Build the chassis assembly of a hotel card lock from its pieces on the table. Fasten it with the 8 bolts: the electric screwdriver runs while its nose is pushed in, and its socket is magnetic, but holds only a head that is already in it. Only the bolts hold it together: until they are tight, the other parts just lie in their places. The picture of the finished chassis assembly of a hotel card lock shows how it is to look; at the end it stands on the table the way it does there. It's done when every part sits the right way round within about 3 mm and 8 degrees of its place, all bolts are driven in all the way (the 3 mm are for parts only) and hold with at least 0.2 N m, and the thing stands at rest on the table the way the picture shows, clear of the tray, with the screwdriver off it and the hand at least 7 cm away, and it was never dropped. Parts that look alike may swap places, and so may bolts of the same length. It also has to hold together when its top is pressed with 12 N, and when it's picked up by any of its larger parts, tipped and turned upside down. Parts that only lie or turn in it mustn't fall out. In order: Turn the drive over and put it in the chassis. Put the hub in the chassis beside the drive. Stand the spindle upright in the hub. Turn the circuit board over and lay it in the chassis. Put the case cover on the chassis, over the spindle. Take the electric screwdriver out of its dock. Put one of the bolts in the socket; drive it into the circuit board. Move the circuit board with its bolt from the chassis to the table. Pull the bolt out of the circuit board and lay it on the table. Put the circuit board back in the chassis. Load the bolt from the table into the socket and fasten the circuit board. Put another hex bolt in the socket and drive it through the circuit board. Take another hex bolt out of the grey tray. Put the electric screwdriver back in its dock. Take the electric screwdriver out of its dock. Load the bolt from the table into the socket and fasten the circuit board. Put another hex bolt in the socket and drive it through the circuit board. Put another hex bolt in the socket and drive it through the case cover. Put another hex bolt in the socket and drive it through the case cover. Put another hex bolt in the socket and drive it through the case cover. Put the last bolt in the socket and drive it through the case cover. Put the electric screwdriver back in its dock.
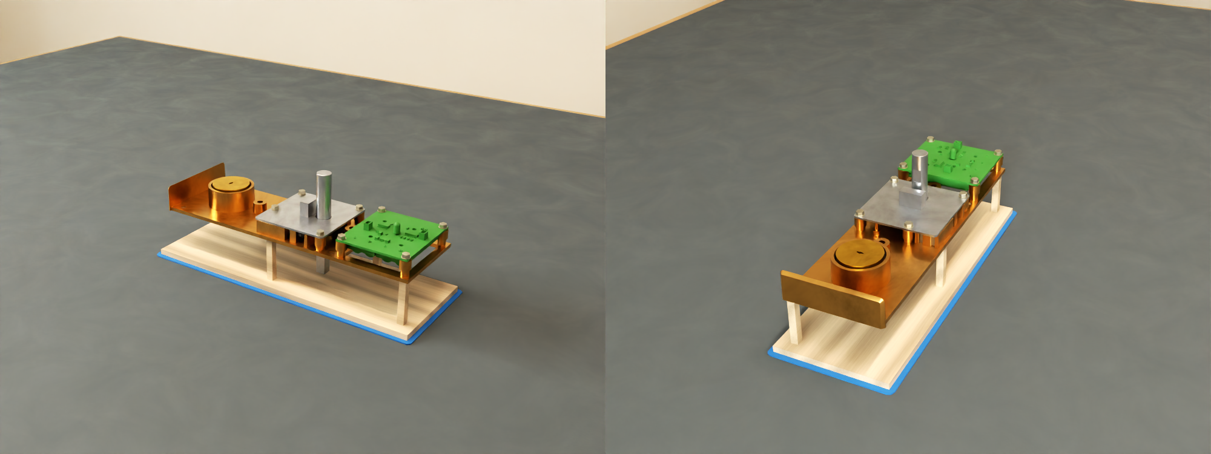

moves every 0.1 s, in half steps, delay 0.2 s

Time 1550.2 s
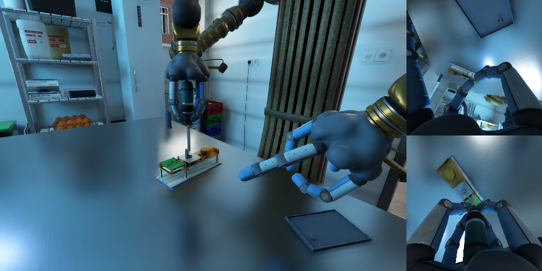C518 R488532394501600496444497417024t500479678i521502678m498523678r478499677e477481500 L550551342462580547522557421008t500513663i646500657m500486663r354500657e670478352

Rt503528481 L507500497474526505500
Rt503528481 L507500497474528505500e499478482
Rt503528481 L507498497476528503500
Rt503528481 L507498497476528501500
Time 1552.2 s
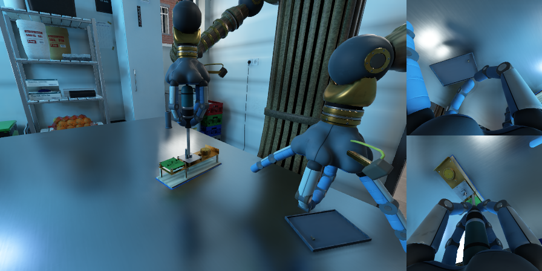C518 R488534394500600496445497417024t500479678i521502678m498523678r478499677e477482500 L559567333492600499421493439008t500513663i646500657m500486663r354500657e661459337

Rt503528481 L501550504
Rt503528481 L501544504
Rt503528481 L503532504
Rt503528481 L500518502
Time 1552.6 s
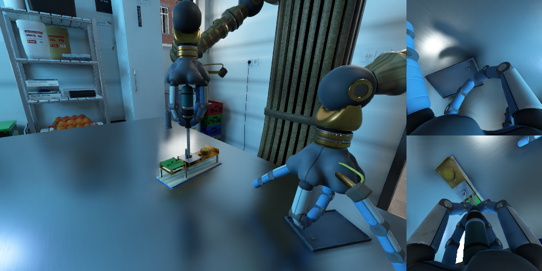C518 R488534394500600496445497417024t500479678i521502678m498523678r478499677e477482500 L559578333494600496419493442008t500513663i646500657m500486663r354500657e657464339

Rt503528481m502460470 L501506504
Rt503528481 L501500504
Rt503528481
Rt503528481
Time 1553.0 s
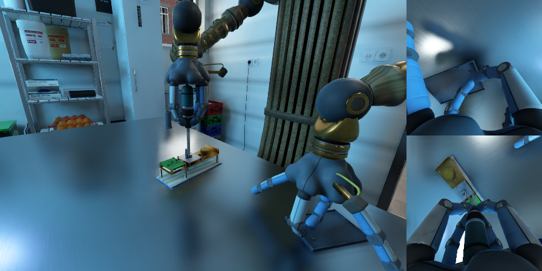C518 R488534394500600496445497417024t500479678i521502678m498523678r478499677e477482500 L559581333493600496419492442008t500513663i646500657m500486663r354500657e657465339

Rt503528481
Rt503528481
Rt503528481
Rt503528481
Rt503528481
Rt503528481
Rt503528481
Rt503528481
Rt503528481
Rt503528481
Rt503528481
Rt503528481
Rt503528481
Rt503528481
Rt503528481
Rt503528481
Rt503528481
Rt503528481
Rt503528481
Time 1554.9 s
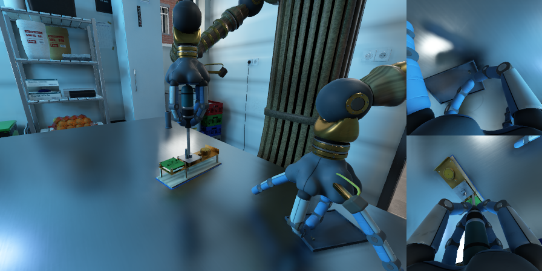C518 R488534394500600496445497417024t500479678i521502678m498523678r478499677e477482500 L559581333493600496419492442008t500513663i646500657m500486663r354500657e657465340

Rt503528481
Rt503528481
Rt503528481
Rt503528481
Rt503528481
Rt503528481
Rt503528481
Rt503528481
Rt503528481
Rt503528481
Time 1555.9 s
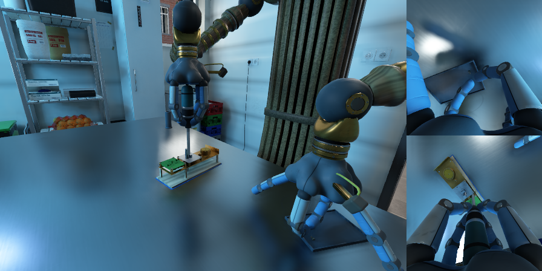C518 R488534394500600496445497417024t500479678i521502678m498523678r478499677e477482500 L559581333493600496419492442008t500513663i646500657m500486663r354500657e657465340

Rt503528481
Rt503528481
Rt503528481
Rt503528481
Rt503528481
Rt503528481
Rt503528481
Rt503528481
Rt503528481
Rt503528481
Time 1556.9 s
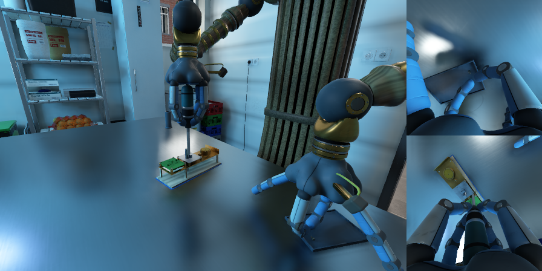C518 R488534394500600496445497417024t500479678i521502678m498523678r478499677e477482500 L559581333493600496419492442008t500513663i646500657m500486663r354500657e657465340

Rt503528481
Rt503528481
Rt503528480i460499470
Rt503528480
Rt503528481
Rt503528481
Rt503528481
Rt503528481
Rt503528481
Rt503528481
Rt503528481
R501504504t503528481
R501516504t503528481
R501522504t503528481
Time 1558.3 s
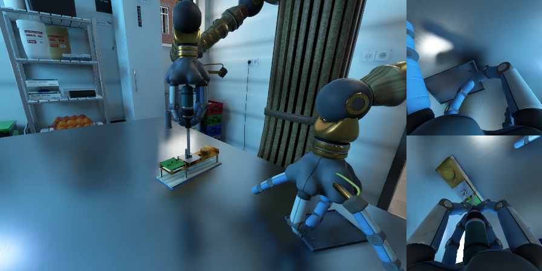C518 R488534394500600496445497417024t500479678i521501678m499523678r478499677e478482500 L559581333493600496419492442008t500513663i646500657m500486663r354500657e657465340

R501518504t503528481
R501510504t503528481
R501504504t503528481
R500500502t503528481
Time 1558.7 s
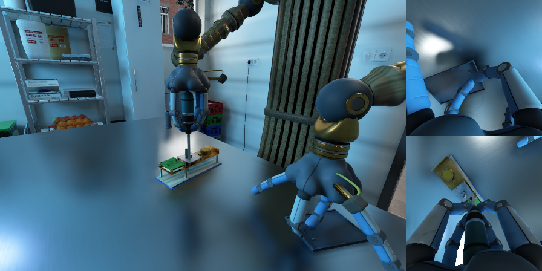C518 R488539394500600496445497417024t500479678i521501678m499523678r478499677e479484501 L559581333493600496419492442008t500513663i646500657m500486663r354500657e657465340

R500500502t503528481
R500500502t503528481
R501500504t503528481
Rt503528481
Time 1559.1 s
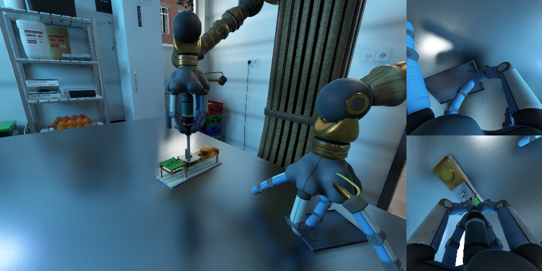C518 R488540394500600496445497417024t500479678i521501678m499523678r478499677e479485501 L559581333493600496419492442008t500513663i646500657m500486663r354500657e657465340

R500498502t503528481
Rt503528481
Rt503528481
Rt503528481
Rt503528481
Rt503528481
Rt503528481
Rt503528481
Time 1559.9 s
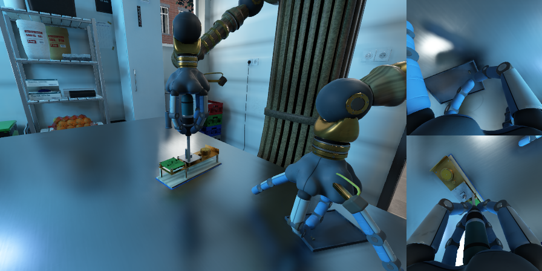C518 R488540394501600497445497417024t500479678i521501678m499523678r478499677e479485501 L559581333493600496419492442008t500513663i646500657m500486663r354500657e657465340

Rt503528481
Rt503528481
Rt503528481
R501502504t503528481
R501506504t503528481
Rt503528481
R500506502t503528481
Rt503528481
R501506504t503528481
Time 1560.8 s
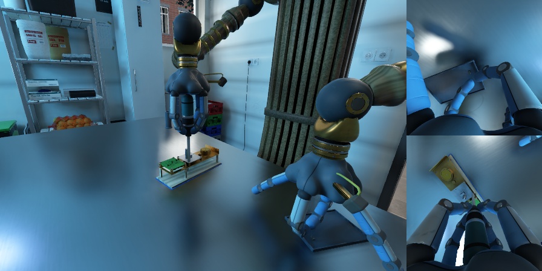C518 R488541394501600496445497417024t500479678i521501678m499523678r478499677e479485501 L559581333493600496419492442008t500513663i646500657m500486663r354500657e657465340

R501506504t503528481
Rt503528481
R501508504t503528481
Rt503528481
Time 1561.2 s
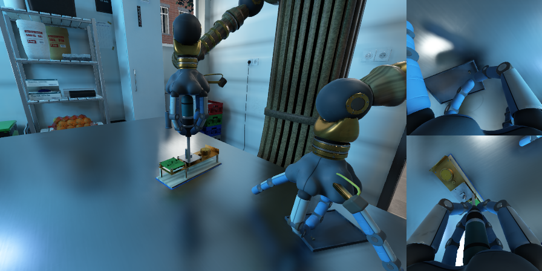C518 R488541394501600496445497417024t500479678i521501678m499523678r478499677e480485501 L559581333493600496419492442008t500513663i646500657m500486663r354500657e656465340

Rt504528481
Rt504528481
R500508502t504528481
Rt504528481
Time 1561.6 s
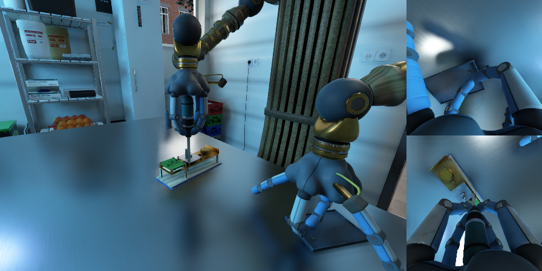C518 R488541394501600496445497417024t500479678i521501678m499523678r478499677e480485501 L559581333493600496419492442008t500513663i646500657m500486663r354500657e656465340

R501508504t504528481
Rt504528481
Rt504528481
Rt504528481
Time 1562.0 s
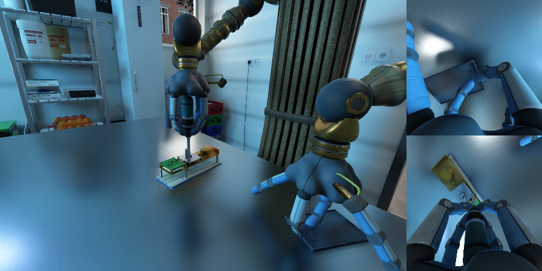C518 R488542394501600496445497417024t500479678i521501678m499523678r478499677e480485501 L559581333493600496419492442008t500513663i646500657m500486663r354500657e656465340

R501508504t504528481
Rt504528481
Rt504528481
R500508502t504528481
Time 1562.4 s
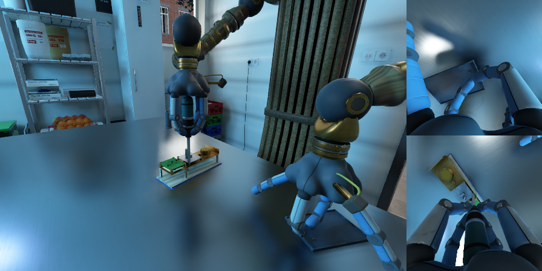C518 R488542394501600496445497417024t500479678i521501678m499523678r478499677e480485501 L559581333493600496419492442008t500513663i646500657m500486663r354500657e656465340

Rt504528481
R501508504t504528481
Rt504528481
R501510504t504528481
